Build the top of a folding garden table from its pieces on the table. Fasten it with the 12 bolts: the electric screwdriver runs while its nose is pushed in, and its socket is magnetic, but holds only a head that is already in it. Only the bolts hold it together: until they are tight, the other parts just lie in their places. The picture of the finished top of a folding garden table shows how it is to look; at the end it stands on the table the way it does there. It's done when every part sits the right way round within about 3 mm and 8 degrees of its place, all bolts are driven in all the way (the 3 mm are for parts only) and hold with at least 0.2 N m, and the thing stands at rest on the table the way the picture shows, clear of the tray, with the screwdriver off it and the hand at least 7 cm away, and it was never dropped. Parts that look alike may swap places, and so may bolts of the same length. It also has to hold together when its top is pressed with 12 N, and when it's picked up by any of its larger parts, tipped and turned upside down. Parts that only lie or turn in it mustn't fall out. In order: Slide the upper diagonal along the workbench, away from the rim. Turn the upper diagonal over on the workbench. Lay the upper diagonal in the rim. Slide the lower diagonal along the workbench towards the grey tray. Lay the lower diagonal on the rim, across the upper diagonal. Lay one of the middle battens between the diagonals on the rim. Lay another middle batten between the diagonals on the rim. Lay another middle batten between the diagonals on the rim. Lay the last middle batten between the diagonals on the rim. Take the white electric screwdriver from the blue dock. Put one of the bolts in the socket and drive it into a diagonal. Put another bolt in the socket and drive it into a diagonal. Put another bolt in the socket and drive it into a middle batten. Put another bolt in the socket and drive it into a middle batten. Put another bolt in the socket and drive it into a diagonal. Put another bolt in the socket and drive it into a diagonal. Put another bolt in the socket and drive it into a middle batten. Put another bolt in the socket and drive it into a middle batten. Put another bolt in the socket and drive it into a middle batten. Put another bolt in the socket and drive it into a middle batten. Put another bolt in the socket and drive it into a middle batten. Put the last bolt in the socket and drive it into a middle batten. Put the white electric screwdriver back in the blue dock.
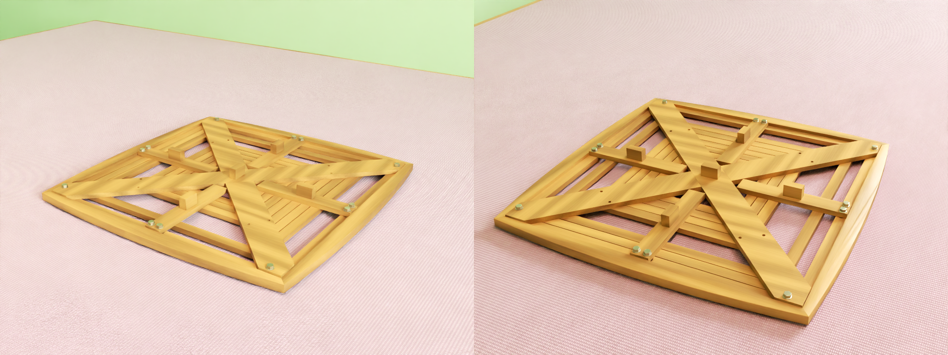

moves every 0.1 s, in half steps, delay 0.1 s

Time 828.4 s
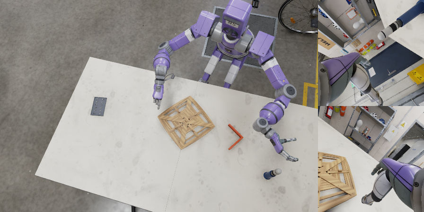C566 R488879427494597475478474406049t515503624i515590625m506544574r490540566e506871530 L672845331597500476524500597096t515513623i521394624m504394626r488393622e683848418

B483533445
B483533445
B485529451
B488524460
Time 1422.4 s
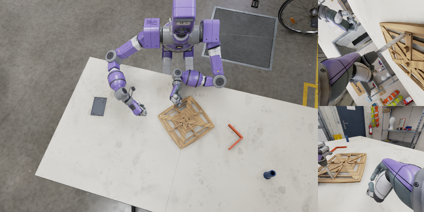C566 R464899418554582519532500405000t517536606i518558608m507544574r490540566e410863503 L525881418556507417583495556000t535436602i520462567m505463566r490465560e591878462

hold
hold
hold
hold
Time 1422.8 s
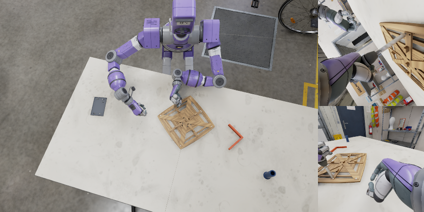C566 R464899418554582519532500405000t517536606i518558608m507544574r490540566e410863503 L525881418556507417583495556000t535436602i520462567m505463566r490465560e591878462

hold
Li501492491
hold
hold
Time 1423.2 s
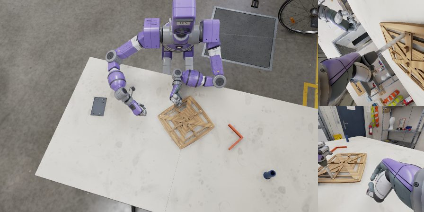C566 R464899418554582519532500405000t517536606i518558608m507544574r490540566e410863503 L525881418556507417583495556000t535436602i520462567m505463566r490465560e591878462

hold
Lr500492494
hold
hold
